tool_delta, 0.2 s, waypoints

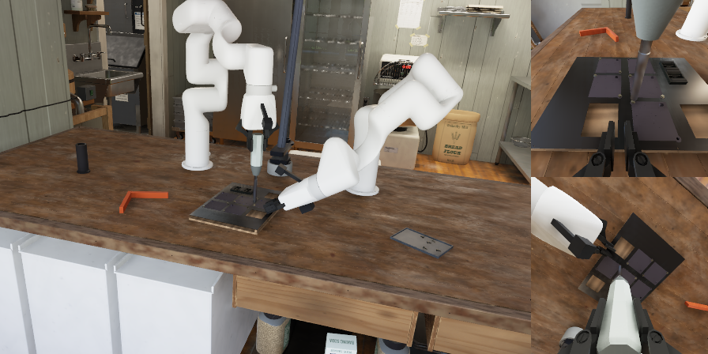R -6 376 1312, 1 100 0, -96 1 -29, 34. L 52 562 1266, -79 54 29, 34 -1 94, 12. Camera 604, 2 35 94, 100 -5 0

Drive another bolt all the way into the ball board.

R500500482500500500466 L504500483500500500501
